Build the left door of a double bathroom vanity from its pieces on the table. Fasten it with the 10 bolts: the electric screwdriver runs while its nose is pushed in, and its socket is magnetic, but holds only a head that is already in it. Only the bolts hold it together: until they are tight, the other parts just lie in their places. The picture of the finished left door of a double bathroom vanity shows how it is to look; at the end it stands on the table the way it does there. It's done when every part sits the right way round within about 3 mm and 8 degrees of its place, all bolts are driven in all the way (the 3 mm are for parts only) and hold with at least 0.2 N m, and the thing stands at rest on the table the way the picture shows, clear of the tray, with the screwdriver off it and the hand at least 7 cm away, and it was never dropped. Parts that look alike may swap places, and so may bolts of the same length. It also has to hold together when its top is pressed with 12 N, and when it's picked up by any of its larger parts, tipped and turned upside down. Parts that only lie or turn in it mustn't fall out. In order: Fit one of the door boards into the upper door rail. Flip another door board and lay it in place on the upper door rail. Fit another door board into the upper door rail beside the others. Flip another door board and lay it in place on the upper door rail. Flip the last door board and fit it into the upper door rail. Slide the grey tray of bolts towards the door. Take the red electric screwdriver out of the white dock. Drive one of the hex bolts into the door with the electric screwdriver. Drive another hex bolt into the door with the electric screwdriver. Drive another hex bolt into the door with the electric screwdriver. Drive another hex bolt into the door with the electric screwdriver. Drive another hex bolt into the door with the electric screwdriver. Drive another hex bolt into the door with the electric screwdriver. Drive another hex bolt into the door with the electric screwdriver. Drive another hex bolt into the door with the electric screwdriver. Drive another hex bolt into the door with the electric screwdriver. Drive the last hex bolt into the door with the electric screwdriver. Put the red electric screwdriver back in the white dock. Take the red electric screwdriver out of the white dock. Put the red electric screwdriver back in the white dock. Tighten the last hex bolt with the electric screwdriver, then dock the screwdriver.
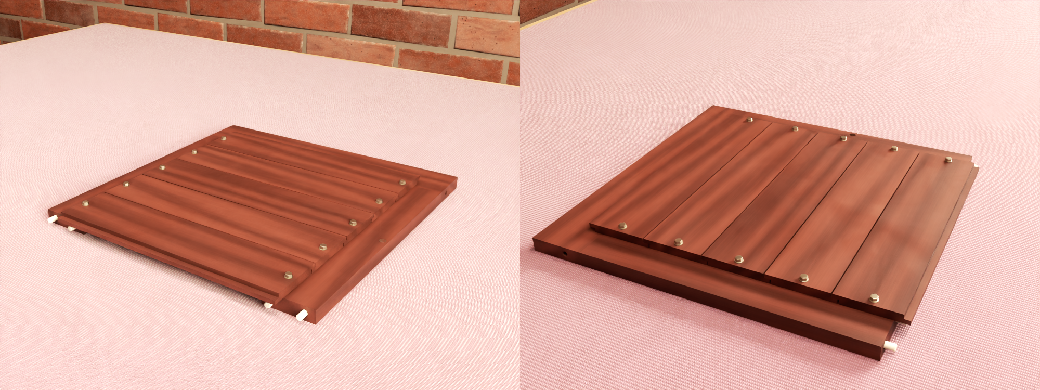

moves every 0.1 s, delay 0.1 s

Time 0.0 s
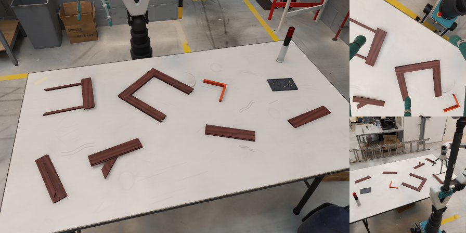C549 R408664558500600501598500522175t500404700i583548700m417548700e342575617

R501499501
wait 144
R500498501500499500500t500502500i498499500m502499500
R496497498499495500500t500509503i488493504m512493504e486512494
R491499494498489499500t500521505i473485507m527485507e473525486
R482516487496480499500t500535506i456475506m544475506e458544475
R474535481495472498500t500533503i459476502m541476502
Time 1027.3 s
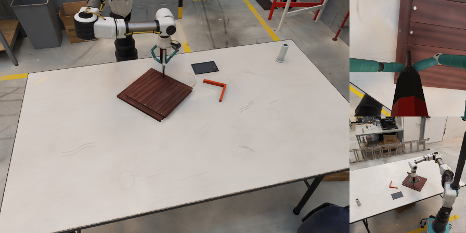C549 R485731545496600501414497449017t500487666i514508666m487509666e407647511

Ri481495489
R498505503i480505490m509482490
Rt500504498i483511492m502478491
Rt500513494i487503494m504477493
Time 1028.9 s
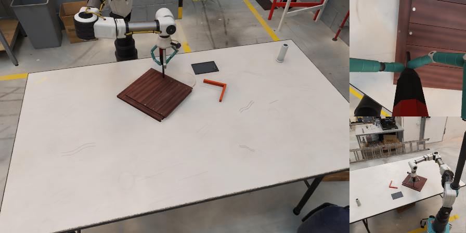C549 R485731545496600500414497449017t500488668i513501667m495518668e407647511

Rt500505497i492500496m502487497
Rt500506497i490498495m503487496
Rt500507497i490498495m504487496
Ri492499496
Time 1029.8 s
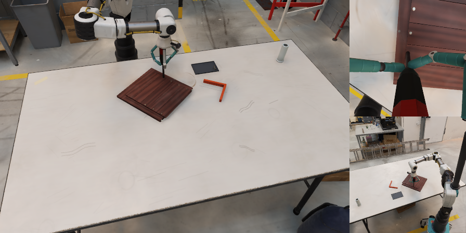C549 R485731545496600500414497449016t500488667i513500667m495518668e407647511

Rt500503499
Rt500505498i493500496m501488497
Ri492498496m502488497
Ri493499497
Ri494500497m501488497
Rt500504498i494501498m500488498
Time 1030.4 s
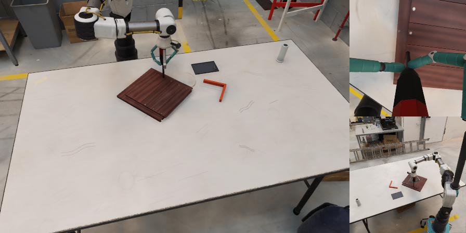C549 R485731545496600500414497449016t500488667i513500667m495518668e407647511

Ri495502498m499488498
Rt500503498
Rt500503499i495502498m498488498
hold
Rm499488498
Rt500504498
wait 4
Rt500503499
hold
R498503503
R498499503t500503498
R498497503i495502498
Rm498489498
Rm499489498
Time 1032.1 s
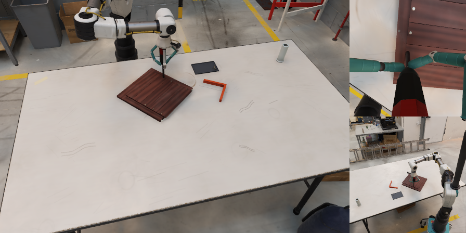C549 R485731545496600500414497449016t500487668i513500667m495518668e406647511

Rt500505498i494500497m501489497
Rt500506497i493499496m502489496
Rm503489496
Rt500505497i494500497m502489496
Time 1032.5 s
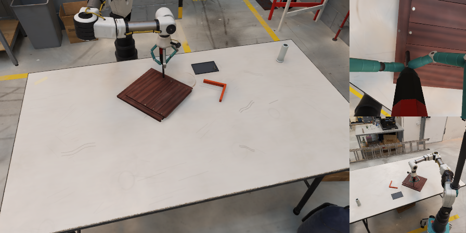C549 R484730545496600500414497449016t500487668i513500667m494517668e406647511

R499501503t500504498m503493497
Rt500502499i497500499m501495499
R499500503t500499500i501500500m499500500
R499499503i501501500
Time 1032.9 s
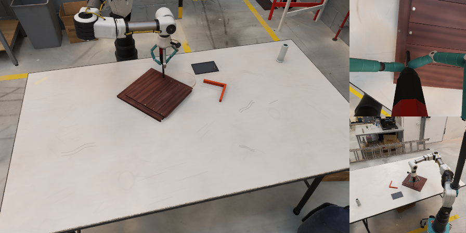C549 R485730545496600500414497449017t500487668i513500668m495518668e406647511

R499498503i499500500m499499500
R499497502i499501500m499499500
R499497501t500499500i500501499m498499500
R499496501t500493500i505506499m492500500
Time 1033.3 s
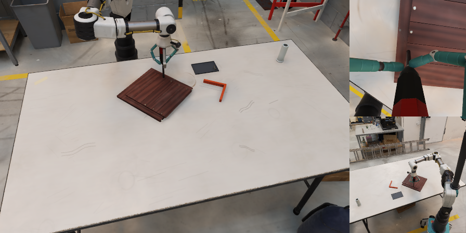C549 R484730545496600501414497448020t500486668i515500668m494519668e406647511

R500496501t500495499i501506499m494496499
R500495502t500495499i503509499m491495499
Rt500499500i500504500m495494500
R500496501t500495500i505505500m492498500
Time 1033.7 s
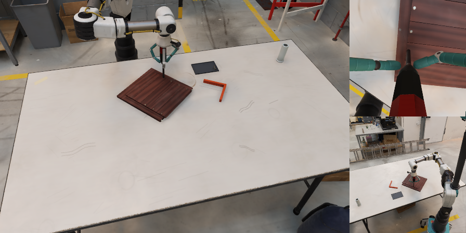C549 R484729545496600501414497449028t500479667i518509667m484514668e406647511

R500496501t500490501i508506501m490503501
R500496501t500486515i512508516m487506516
Rt500484531i514509531m485508531
Rt500487526i509505525m487506526
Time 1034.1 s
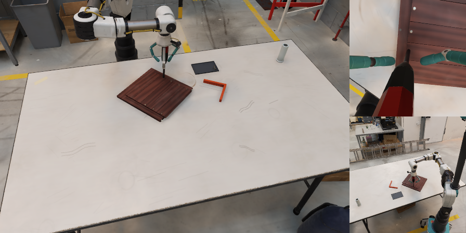C549 R484728545496600501414497449057t500465679i530517679m470518680e406647511

Rt500490512i513507514m487507513
Rt500486503i512507504m489506503
R499499501
hold
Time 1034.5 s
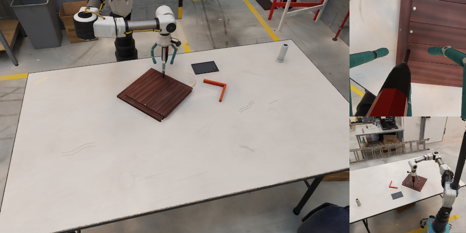C549 R485728545496600501414497449098t500445700i548528700m452528700e406647511

hold
hold
hold
hold
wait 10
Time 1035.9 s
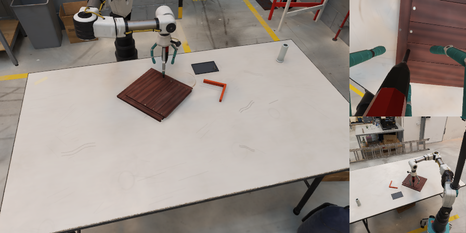C549 R484728545496600501414497449100t500444700i549528700m451528700e406647511

hold
hold
hold
hold
hold
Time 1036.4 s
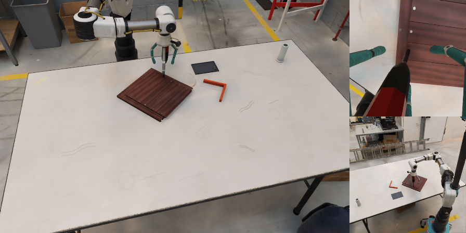C549 R484728545496600501414497449100t500444700i549528700m451528700e406647511

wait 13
R501498504497500501500
R503497506494500502500
R504496508491500502500
R505496507490500502500
R503496506
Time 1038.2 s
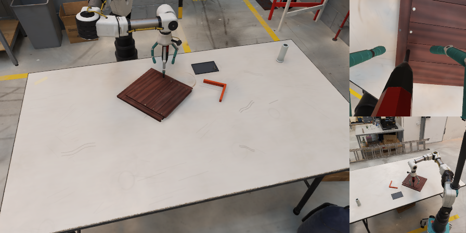C549 R485728546494600497414493449100t500444700i549528700m451528700e410646511

hold
R500498502
hold
hold
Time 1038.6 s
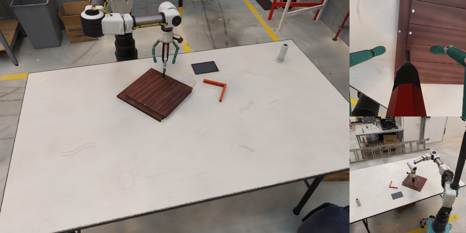C549 R486727547493599491414489449100t500444700i549528700m451528700e414645512

hold
hold
hold
hold
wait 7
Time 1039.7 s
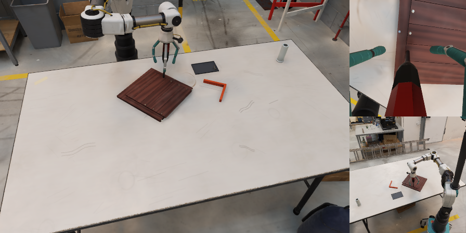C549 R486727546493599491414489449100t500444700i549528700m451528700e414645512

hold
hold
hold
hold
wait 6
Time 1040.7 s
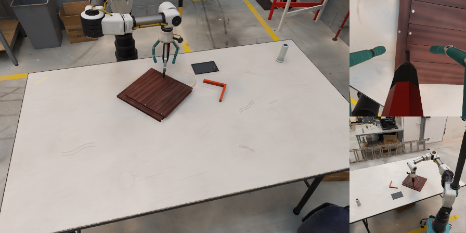C549 R486727546493599491414489449100t500444700i549528700m451528700e414645512

hold
hold
hold
hold
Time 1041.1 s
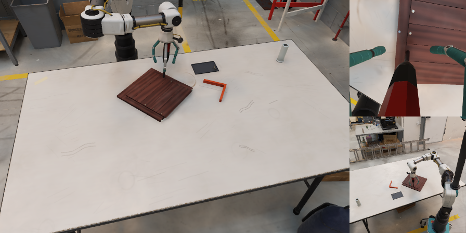C549 R486727546493599491414489449100t500444700i549528700m451528700e414645512

hold
hold
hold
hold
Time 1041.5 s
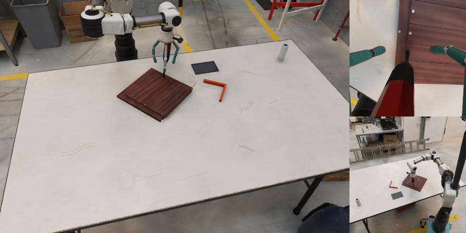C549 R486727546493599491415489449100t500444700i549528700m451528700e414645512

hold
hold
hold
hold
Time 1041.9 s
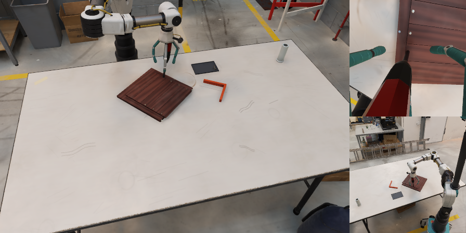C549 R486727546493599491414489449100t500444700i549528700m451528700e414645512

R500500501500500501500
R501503501501500502500
R502505500t500504500i497498500m503498500
R501505500501500502500t500500499i492495500m508495500
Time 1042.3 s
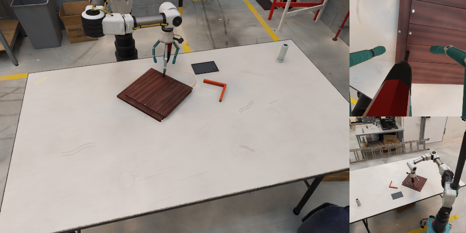C549 R486728547492599491415488449100t500444700i549528700m451528700e415645512

Rt500499500i490494500m510494500
Ri490494495m510494496
Ri489494483m511494483
Ri490494473m510494474
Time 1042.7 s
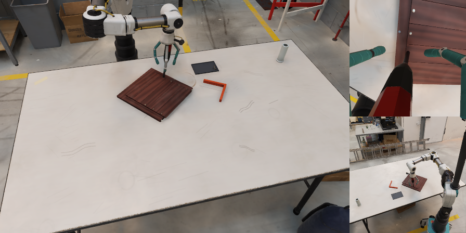C549 R486729546490599492415488449080t500443700i536520696m464521697e416645512

Ri491495475m509495474
Ri492495486m508495485
Ri492495495m508495494
Ri491495499m509495499
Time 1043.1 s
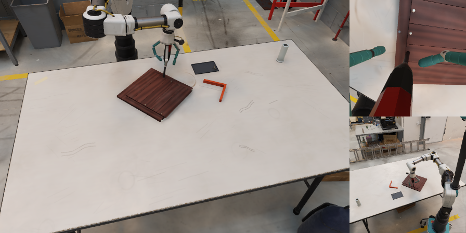C549 R486729546490599492415488449059t500443700i523513668m477513668e416645512

Ri489494500m511494500
Rt500503500i499500499m500500499
Rt500506500i500500498m499501498
hold
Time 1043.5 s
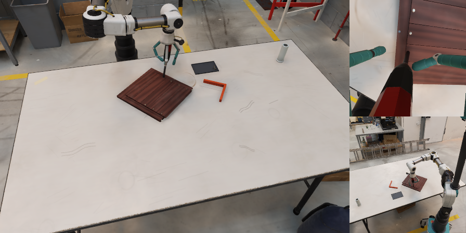C549 R486729546490599492415488449047t500447700i515509667m484509666e416645512

Rt500507500i497498499m504498499
Rt500505499i497498499
Rt500505500i496498500m504497500
Rt500504500i496498500m505497500
